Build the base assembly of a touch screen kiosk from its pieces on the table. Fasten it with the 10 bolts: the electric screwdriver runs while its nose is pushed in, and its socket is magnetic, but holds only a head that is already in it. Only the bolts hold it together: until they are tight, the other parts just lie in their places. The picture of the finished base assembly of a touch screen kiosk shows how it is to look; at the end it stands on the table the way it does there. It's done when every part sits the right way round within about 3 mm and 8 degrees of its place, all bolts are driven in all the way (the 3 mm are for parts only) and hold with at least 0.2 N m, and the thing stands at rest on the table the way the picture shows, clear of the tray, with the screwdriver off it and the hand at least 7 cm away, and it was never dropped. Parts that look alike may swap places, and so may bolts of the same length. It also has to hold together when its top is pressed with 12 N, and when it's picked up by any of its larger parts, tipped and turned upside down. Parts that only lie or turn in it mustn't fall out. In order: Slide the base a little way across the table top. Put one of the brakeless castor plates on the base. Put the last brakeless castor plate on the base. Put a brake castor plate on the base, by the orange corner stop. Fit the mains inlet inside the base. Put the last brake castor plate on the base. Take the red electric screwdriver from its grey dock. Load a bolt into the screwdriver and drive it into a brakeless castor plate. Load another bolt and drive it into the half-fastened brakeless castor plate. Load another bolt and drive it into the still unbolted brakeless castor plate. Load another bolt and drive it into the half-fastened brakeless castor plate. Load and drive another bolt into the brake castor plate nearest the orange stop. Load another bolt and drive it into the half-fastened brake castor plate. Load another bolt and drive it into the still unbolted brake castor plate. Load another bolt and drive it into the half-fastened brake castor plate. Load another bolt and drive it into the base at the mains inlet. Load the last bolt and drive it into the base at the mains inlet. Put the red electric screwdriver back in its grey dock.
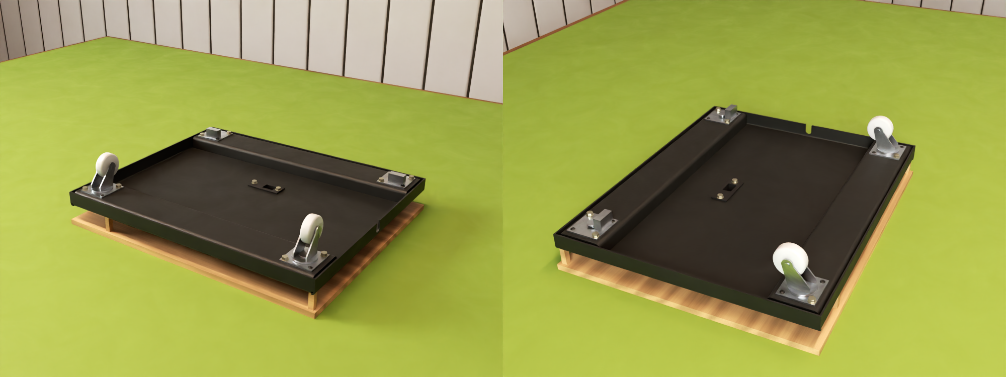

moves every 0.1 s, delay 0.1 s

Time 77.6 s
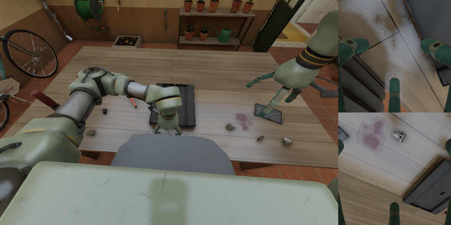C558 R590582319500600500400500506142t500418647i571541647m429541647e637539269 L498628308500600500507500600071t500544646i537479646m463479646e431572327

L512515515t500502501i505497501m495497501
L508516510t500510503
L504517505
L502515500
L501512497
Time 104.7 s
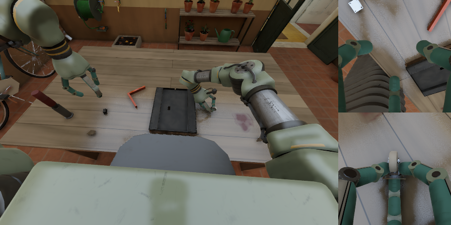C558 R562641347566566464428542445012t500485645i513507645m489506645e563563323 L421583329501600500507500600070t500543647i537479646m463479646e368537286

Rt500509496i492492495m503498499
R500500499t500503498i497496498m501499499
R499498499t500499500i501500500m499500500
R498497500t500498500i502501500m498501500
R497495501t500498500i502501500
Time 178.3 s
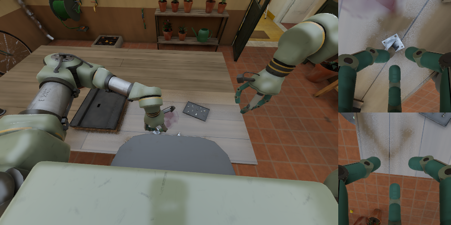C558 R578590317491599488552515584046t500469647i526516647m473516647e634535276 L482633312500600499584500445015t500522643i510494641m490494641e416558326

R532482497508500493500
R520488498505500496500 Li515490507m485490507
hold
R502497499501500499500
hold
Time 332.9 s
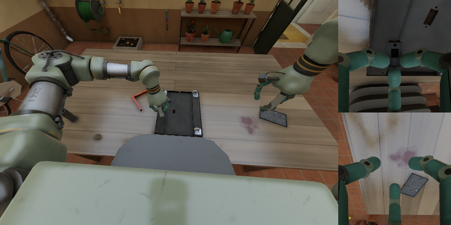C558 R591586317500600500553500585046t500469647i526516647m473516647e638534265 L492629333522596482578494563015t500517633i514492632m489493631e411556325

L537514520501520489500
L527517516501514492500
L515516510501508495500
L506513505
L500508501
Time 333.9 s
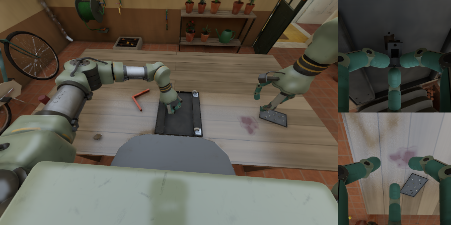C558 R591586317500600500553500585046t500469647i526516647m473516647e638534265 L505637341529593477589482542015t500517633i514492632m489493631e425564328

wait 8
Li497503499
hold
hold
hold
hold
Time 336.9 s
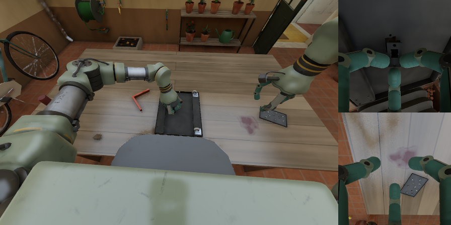C558 R591586317500600500553500585046t500469647i526516647m473516647e638534265 L505638341528593475589484542014t500516632i514492633m489493631e426565328

L498502500
L497501501
L497500501
L496499501
L497499501501500501500
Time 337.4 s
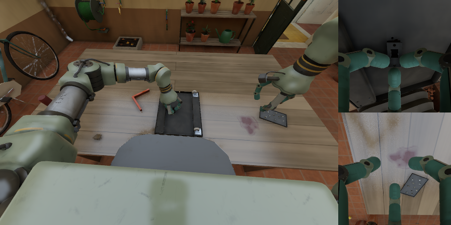C558 R591586317500600500553500585046t500469647i526516647m473516647e638534265 L504639341528593475589485542014t500516632i514492633m489493631e427565328

L498499501503500503500
L500499500505500506500
L501499499507500509500t500498499
L502500498508500511500
L502501498508500511500
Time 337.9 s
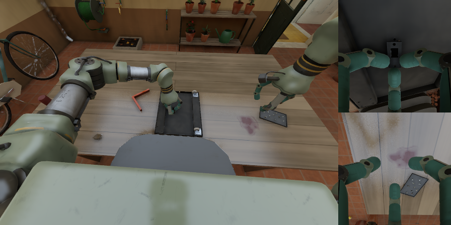C558 R591586317500600500553500585046t500469647i526516647m473516647e638534265 L504640342521596480590489542014t500516633i514492633m489494630e429563329

L502501497508500510500m499500501
L501501498507500509500
L500501498507500508500
L500501498505500506500
L500501498503500504500
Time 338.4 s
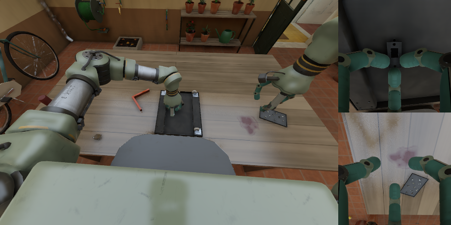C558 R591586317500600500553500585046t500469647i526516647m473516647e638534265 L505641342507599490591497541014t500517633i513492632m489494631e436559331

L500502498t500497499i497504497m501500500
hold
L499501498t500496498
hold
hold
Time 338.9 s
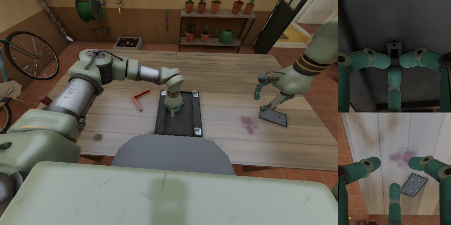C558 R591586317500600500553500585046t500469647i526516647m473516647e638534265 L505642341505600492591499541013t500516633i513493632m490494631e438558331

L499499498
Lt500497499
Li497503498
Li497502499
Li498501499m499500500
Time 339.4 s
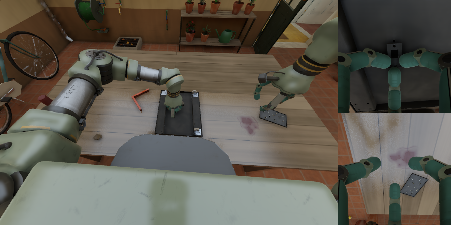C558 R591586317500600500553500585046t500469647i526516647m473516647e638534265 L505642341505600492591499541013t500516633i513493632m490494631e438558331

Lm499500501
Lt500498499i499501499
Lt500499499m499499501
Lm499499501
Li500501500
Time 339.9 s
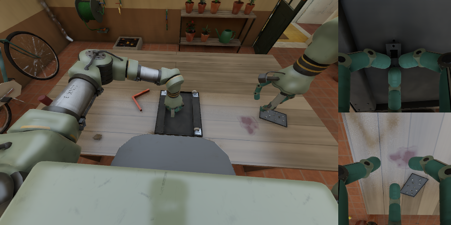C558 R591586317500600500553500585046t500469647i526516647m473516647e638534265 L505642341505600492591499541013t500515633i513492632m489493631e438558331

Lm499499501
hold
L499499499m499500500
hold
hold
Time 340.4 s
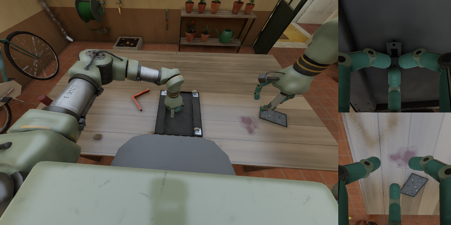C558 R591586317500600500553500585046t500469647i526516647m473516647e638534265 L505642341505600492591499541013t500515632i513493632m488493632e438558331

hold
hold
Li499500500
hold
hold
hold
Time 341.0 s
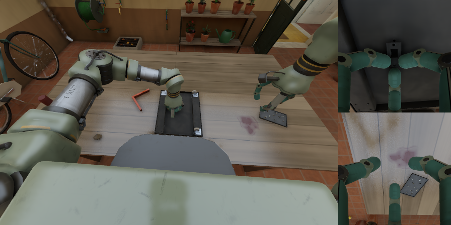C558 R591586317500600500553500585046t500469647i526516647m473516647e638534265 L505642341505600492591499541013t500515632i513493632m488493632e438558331

hold
hold
hold
hold
hold
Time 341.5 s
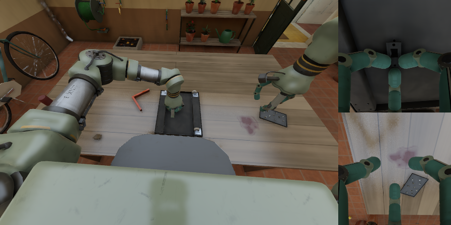C558 R591586317500600500553500585046t500469647i526516647m473516647e638534265 L505642341505600492591499541013t500515632i512493632m488493632e438558331

hold
hold
hold
hold
L500500499499500502500
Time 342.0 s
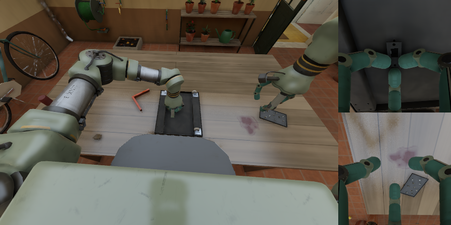C558 R591586317500600500553500585046t500469647i526516647m473516647e638534265 L505642341505600492591499541013t500515632i512493632m488493632e438558331

L500501498499500504500
L500503498501500504500
L500504498505500503500
L500505499508500501500
L500503499509500500500i501500500
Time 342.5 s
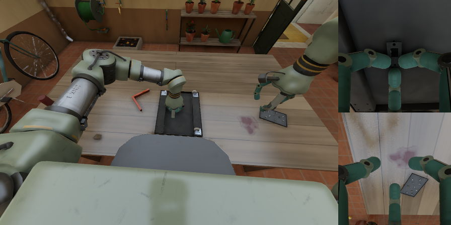C558 R591586317500600500553500585046t500469647i526516647m473516647e638534265 L505643341501600494591502541013t500515632i512493632m488493632e441558331

Lt500501500m499499500
L499500498t500504501i504498501m496498501
Lt500508501i507496501m493496501
L499500499t500508501i508495501
Lt500507501i508496501
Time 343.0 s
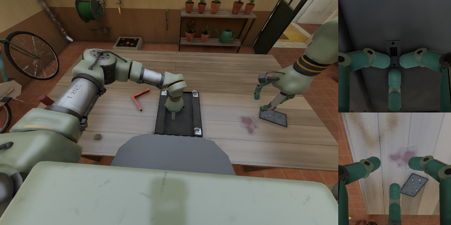C558 R591586317500600500553500585046t500469647i526516647m473516647e638534265 L506644341501600500591499541019t500518632i514492632m485491633e441558331

Lt500502500i506496501
Li502499500m498499500
Lt500502500i502499500m496498500
hold
Lt500503500m497498500
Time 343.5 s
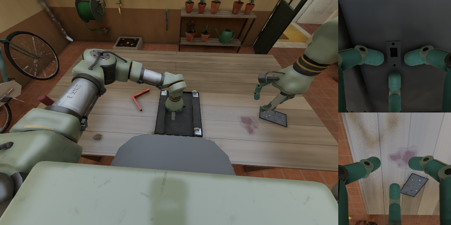C558 R591586317500600500553500585046t500469647i526516647m473516647e638534265 L505644341501600500591499541032t500524633i522488632m480488632e441558331

Lt500501500
L499498499
L499496499
L499492499
L499484500i499500500
L499478500m501500500
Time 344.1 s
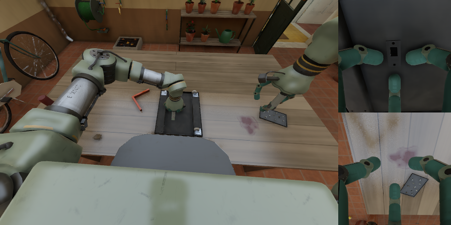C558 R591586317500600500553500585046t500469647i526516647m473516647e638534265 L505643341501600500591499541036t500525633i522487632m477487632e441557331

L499475500
L500478499
L500485499
hold
hold
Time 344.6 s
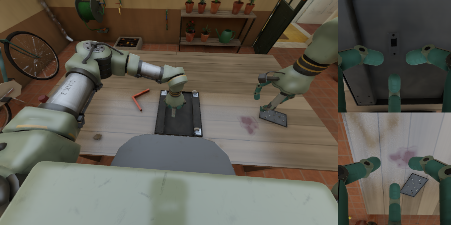C558 R591586317500600500553500585046t500469647i526516647m473516647e638534265 L506636341501600500591499541035t500525633i521487632m478487632e440552331

hold
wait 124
L499496499
L498493499
L498489499
L498488499
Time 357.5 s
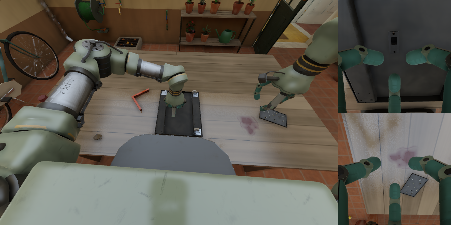C558 R591586317500600500553500585046t500469647i526516647m473516647e638534265 L505634341501600500591499541035t500525633i521487632m478487632e440551331

L499490499
hold
hold
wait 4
B500501500
B500506500
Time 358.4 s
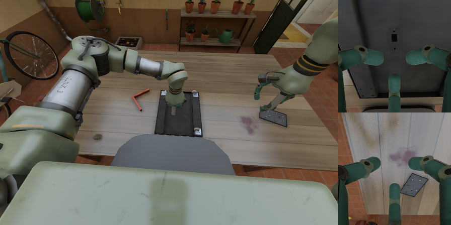C558 R591586317500600500553500585046t500469647i526516647m473516647e638534265 L505632341501600500591499541035t500525633i521487632m478487632e439549331

B500515500
B499526500
B499536500
L495498499 B499545500
B499552500
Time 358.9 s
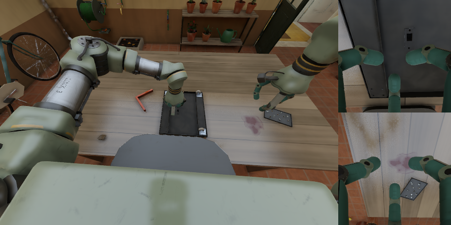C558 R590586317500600500553500585046t500469647i526516647m473516647e634533266 L504632341500600500591500541035t500525633i521487632m478487632e435549331

B499559500
B499564500
B499568500
B498571500
B498573500
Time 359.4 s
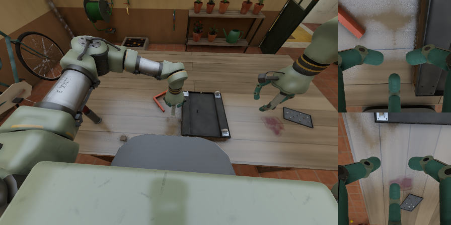C558 R591586317500600500553500585046t500469647i526516647m473516647e637534266 L505631341501600500591499541035t500525633i521487632m478487632e439549331

B499573500
B499571500
B499567500
B499562501
B499556501
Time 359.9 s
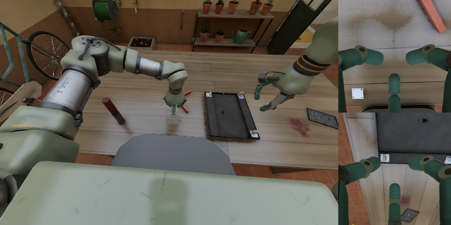C558 R591585317500600500553500585046t500469647i526516647m473516647e639534265 L506631341501600500591499541035t500525633i521487632m478487632e441549331

B499549500
B499541500
B499532500
B499523500
B500513500
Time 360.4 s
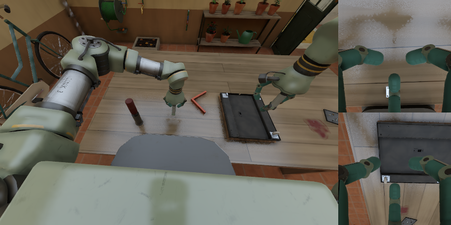C558 R592585317500600500553500585046t500469647i526516647m473516647e639534265 L506631341501600500591499541035t500525633i521487632m478487632e441549331

hold
hold
hold
hold
hold
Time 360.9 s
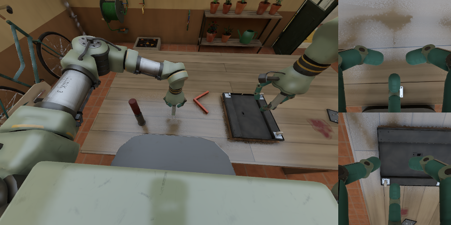C558 R591586317500600500553500585046t500469647i526516647m473516647e638534265 L505631341501600500591500541035t500525633i521487632m478487632e439549331

hold
hold
hold
hold
hold
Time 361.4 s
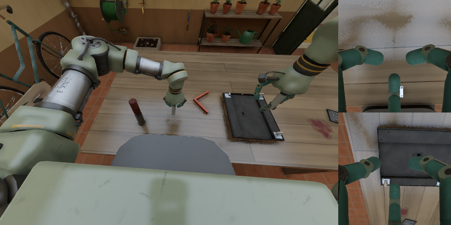C558 R591586317500600500553500585046t500469647i526516647m473516647e638534265 L505631341501600500591499541035t500525633i521487632m478487632e440549331

hold
hold
hold
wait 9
Ri501500500
R494502498500505500500 L495494498
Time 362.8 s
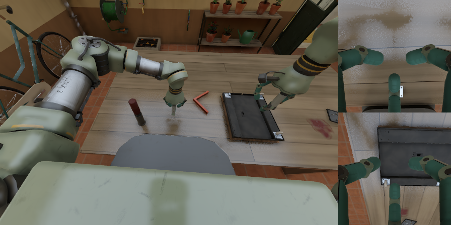C558 R591586317500600500553500585046t500469647i527516647m473516647e638534265 L505631341501600500591499541035t500525633i521487632m478487632e440549331

R486506496499511500500t500499500m499500500 L488489497
R473513492497522500500 L477478497
R461519488496532499500t500498500i502501500m498501500 L466469496
R452524486495540499500 L458460495
R447527485494545498500t500498500i502501500m498501500 L454456493
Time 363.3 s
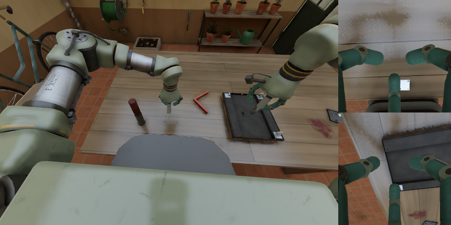C558 R582590315500600497573502569049t500468647i528516647m472516647e636535270 L498624340501600500591499541035t500525633i521487632m478487632e433545331

R446529484494547498500 L453454493
R446531481494548497500t500498500i502501500m498501500 L453454493
R446531480494548496500i501501500 L453454493
R445530480494549495500t500498500i502501500m498501500 L453454493
R445528481494549495500 L451456492
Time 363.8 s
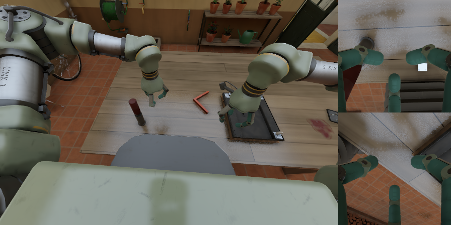C558 R561603307500599488600501509054t500465647i530517647m470517647e627543287 L479606338501600500591499541035t500525633i521487632m478487632e414532324

R446528482494548494500t500498500i502501500m498501500 L448459492
R446529483494548493500 L444465491
R446531483494548492500t500498500 L439471491
R446532484494548491500t500499500m499501500 L437478492
R447532484494547490500 L437483492499500500500
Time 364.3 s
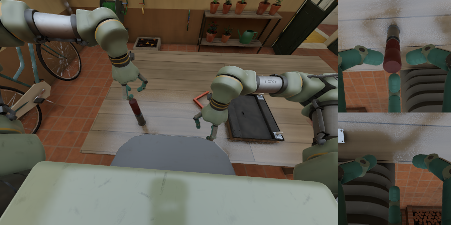C558 R539616300499598480582490444058t500463647i532518647m468518647e611559304 L457591334501600501591499541035t500525633i521487632m478487632e394522311

R447531485494547490500 L438487492
R447531484494547489500 L439488492
R448530483495546489500 L441489491
R450528482495544488500 L445491491
R459523485496537490500 L454493492
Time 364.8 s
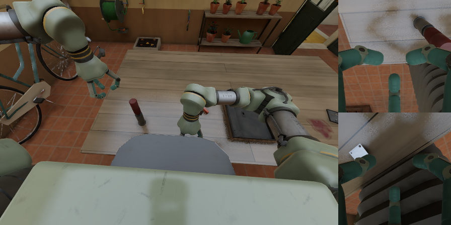C558 R515630292498596472522473406059t500462647i532518647m467519647e585583312 L429586331502600500591498541035t500525633i521487632m478487632e372524289

R469517489496528492500 L465494494
R482510494498517495500 L480495496
L491497498
hold
hold
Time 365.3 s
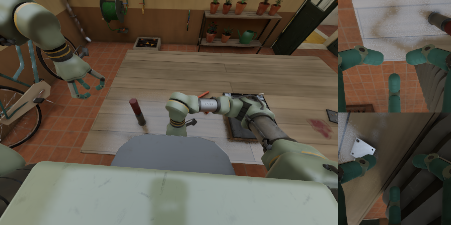C558 R506635290498595469495469405059t500462647i532518647m467519647e576591312 L420585330502600500591499541035t500525633i521487632m478487632e368526282

R501499498
hold
hold
hold
hold
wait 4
